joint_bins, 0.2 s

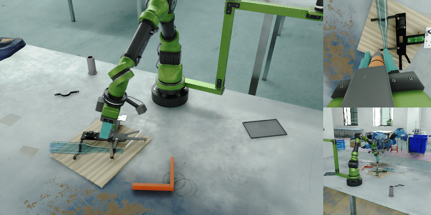R joints -16 25 -15 95 -30 64 59, 462 -33 153, 12 -29 -95, -92 -39 0, 35. Camera 1054 430 787, -73 -33 -60, -41 91 0

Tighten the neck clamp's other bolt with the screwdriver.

128 128 128 128 128 128 128 68
